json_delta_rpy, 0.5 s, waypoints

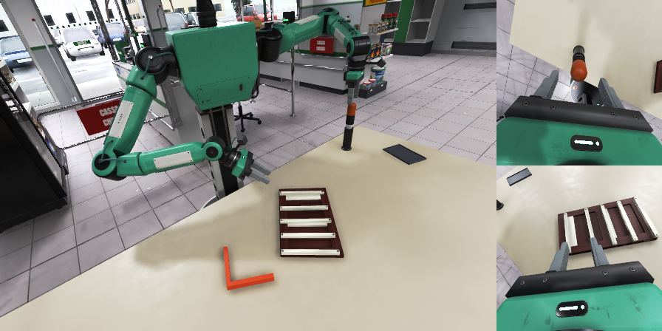R 493 -1 138, 41 71 -57, 86 -51 0, 40. L 326 522 255, 2 1 -100, 53 -85 0, 75. Base. Camera 1122 -288 643, -79 28 -55, 40 91 -11

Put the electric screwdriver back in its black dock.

{"right": {"position": {"x": 0.1, "y": -0.2, "z": 0.4}, "rotation": {"roll": -0.1, "pitch": 0.0, "yaw": 0.0}}, "left": {"position": {"x": 0.1, "y": 0.0, "z": 9.0}, "rotation": {"roll": 0.0, "pitch": 0.1, "yaw": -0.1}}}
